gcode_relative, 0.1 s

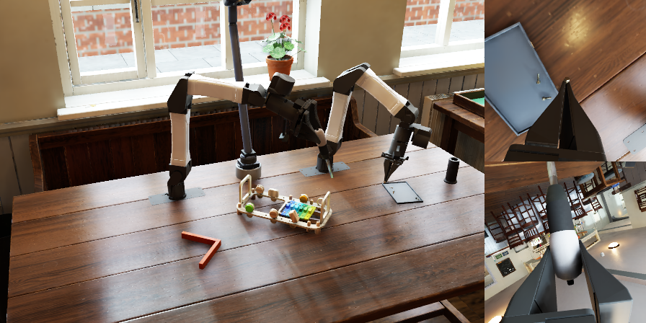R 341 113 278, 67 66 -33, -63 75 21, 34. L 305 415 53, 6 -27 -96, -74 -66 14, 2. Camera 1708 -642 952, -84 30 -44, 34 94 -1

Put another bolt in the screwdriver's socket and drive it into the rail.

T1 G91 G1 X1.9 Y-1.4 Z-10.4 A5.5 B2.3 C0.3 S24.0
T2 G91 G1 X4.8 Y-21.0 Z2.8 A-4.0 B-2.3 C-4.8 S0.0
